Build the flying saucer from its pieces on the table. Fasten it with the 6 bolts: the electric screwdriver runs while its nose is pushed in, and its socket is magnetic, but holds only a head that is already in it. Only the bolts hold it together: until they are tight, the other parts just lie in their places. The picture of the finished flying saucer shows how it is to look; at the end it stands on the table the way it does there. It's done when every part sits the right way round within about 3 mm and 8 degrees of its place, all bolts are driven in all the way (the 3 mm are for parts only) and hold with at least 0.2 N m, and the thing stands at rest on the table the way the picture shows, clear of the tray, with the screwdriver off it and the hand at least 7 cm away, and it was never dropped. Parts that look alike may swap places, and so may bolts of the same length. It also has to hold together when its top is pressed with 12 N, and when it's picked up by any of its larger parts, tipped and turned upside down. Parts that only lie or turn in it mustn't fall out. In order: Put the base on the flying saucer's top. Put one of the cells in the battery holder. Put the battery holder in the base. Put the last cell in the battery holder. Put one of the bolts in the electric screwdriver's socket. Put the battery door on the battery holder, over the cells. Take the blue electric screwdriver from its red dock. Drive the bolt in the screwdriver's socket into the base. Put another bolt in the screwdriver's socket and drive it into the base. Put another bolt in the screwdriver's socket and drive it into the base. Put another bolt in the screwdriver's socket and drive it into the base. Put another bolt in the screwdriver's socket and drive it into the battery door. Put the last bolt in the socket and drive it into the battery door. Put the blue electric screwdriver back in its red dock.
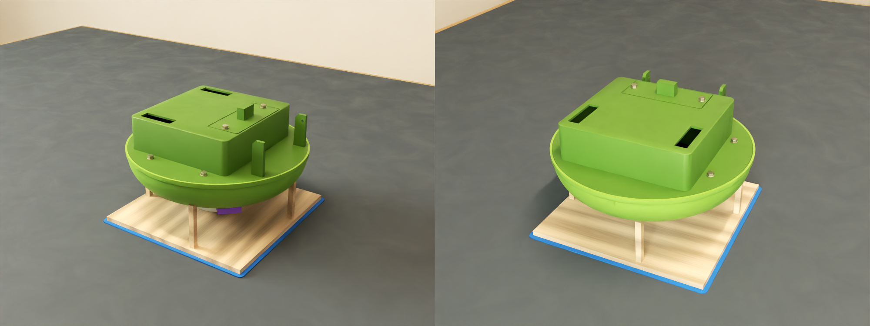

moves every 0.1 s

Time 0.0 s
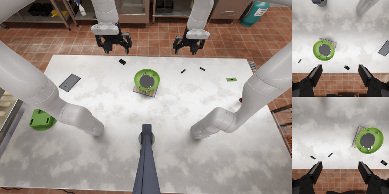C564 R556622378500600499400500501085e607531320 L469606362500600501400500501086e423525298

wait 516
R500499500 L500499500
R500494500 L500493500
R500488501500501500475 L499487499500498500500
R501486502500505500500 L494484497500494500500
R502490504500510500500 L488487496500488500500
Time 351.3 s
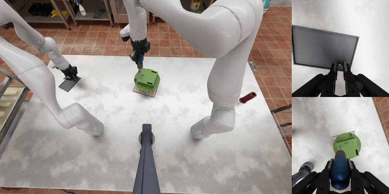C564 R494628371498600500553501585034e542538309 L364697386500600499530500595006e382551348

L500501500500500500493
R500499501
hold
R499500501
hold
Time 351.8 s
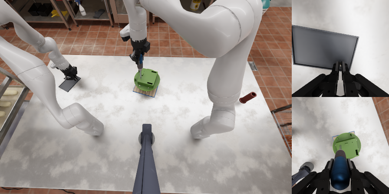C564 R494628372498600500553501585034e541538309 L364697386500600499530500595006e382551348

R499499499
R500499499
R501499499
hold
R501500500
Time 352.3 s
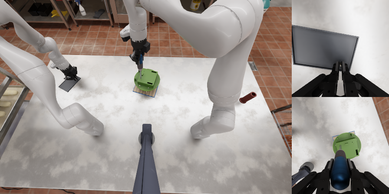C564 R494628371498600500552501585034e542538309 L364697386500600499530500595006e382551348

R500500500
hold
R499500500
hold
R500500499
hold
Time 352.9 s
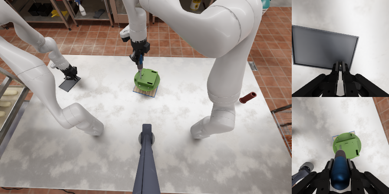C564 R494629371498600500553501585034e541538309 L364697386500600499530500595006e382551348

R500499500
hold
hold
hold
R500500500 L499501500
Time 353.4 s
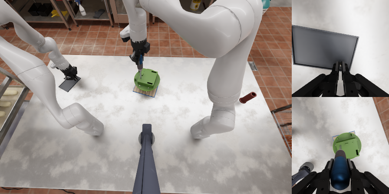C564 R494629371498600500553501585034e541538309 L364697386500600499530500595006e382551348

R500502500 L497501502
R500504500 L494500504
R500504500 L492500505
R500506500 L493500504500500500504
R500507500
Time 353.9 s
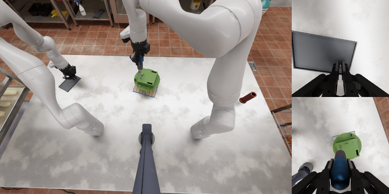C564 R494630371498600500552501585034e541538309 L361697388500600499530500595006e380552348

R500506500
R500506499
hold
hold
R500505500 L500499500
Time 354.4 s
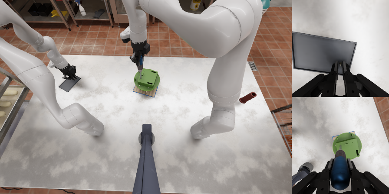C564 R494630371498600500553501585034e541538309 L361697388500600499530501595010e380552348

L500496500
L500494500
L502493500500500499500
L504494499500500498500
L505495499499500498500
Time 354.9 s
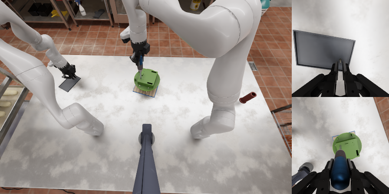C564 R494630371498600500552501585034e541538309 L362695388502600499530500595010e381551347

L506497498499500498500
R500505500
L501500499500500499500
hold
hold
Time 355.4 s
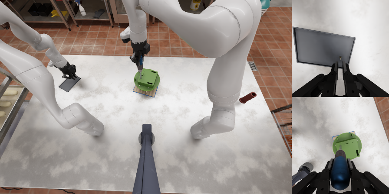C564 R494631371498600500552501585034e541538310 L364694387504600499531500595010e380551346

R500506500
L500500500
hold
hold
hold
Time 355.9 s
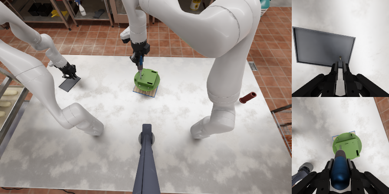C564 R494631372498600500552501585034e541538310 L364694387504600499531500595010e380551346

hold
hold
hold
hold
hold
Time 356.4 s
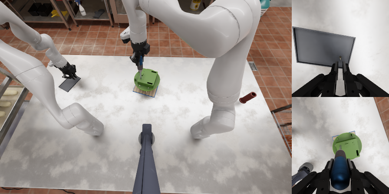C564 R494631372498600500552501585034e541538310 L364694387504600499531500595010e380551346

hold
hold
hold
hold
hold
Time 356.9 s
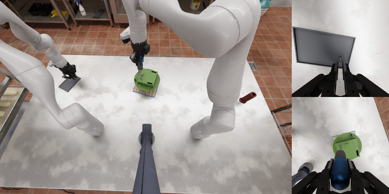C564 R494631372498600500552501585034e541538310 L364694387504600499531500595010e380551346

R500505500
hold
hold
hold
hold
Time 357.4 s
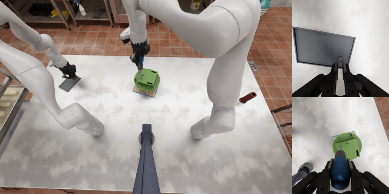C564 R494631372498600500552501585034e541538310 L364694387504600499531500595010e380551346

hold
hold
hold
hold
hold
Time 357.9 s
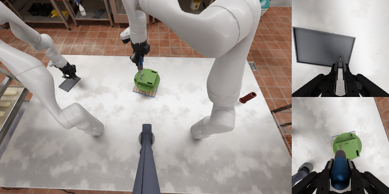C564 R494631372498600500552501585034e541538310 L364694387504600499531500595010e380551346

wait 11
R500503500 L500501500500499500500
R500500500 L499504501500496500500
R501495500 L499507501499494500500
R501491500 L499507501500495500500
R501484500 L499505501500497500500
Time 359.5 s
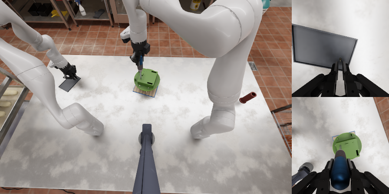C564 R494630371498600500552501585034e542538309 L363696388504600499525500597010e380552348

R500476501 L499504500
R500476500 L500504500
R500480500
R500486500 L500501500500500500497
hold
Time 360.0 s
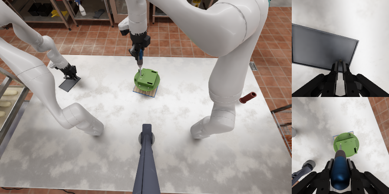C564 R494620372498600500553501585034e543537310 L363697388504600498523501597007e380553349

hold
R499499500 L500501500500500500495
L500501500
hold
hold
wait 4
